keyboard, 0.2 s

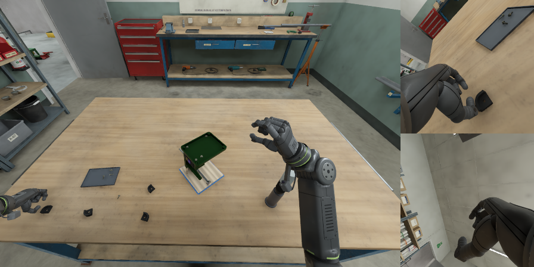R 126 265 293, -82 1 57, -20 -94 -28, 25, tips 13 13 91, 13 66 91, 5 37 62, -9 33 56, -18 33 50. L -633 640 258, 0 100 0, 4 0 -100, 9, tips 14 -24 90, 15 -55 92, 6 -36 62, -8 -34 55, -17 -33 50. Base. Camera 670, 0 69 72, 100 0 0

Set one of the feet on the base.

L> d6 f11
